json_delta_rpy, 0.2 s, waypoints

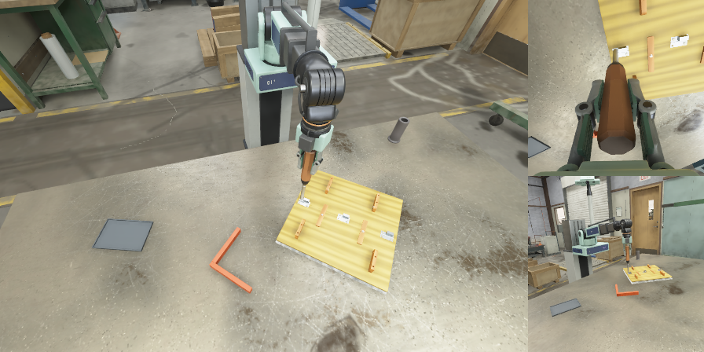R 640 -108 186, 2 0 -100, 77 64 1, 27. Base. Camera 1029 -334 670, -61 16 -77, 26 96 -1

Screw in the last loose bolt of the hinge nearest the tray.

{"arm": {"position": {"x": 0.4, "y": 0.3, "z": -1.5}, "rotation": {"roll": -0.3, "pitch": 0.2, "yaw": 0.0}, "grip": 0.11}}
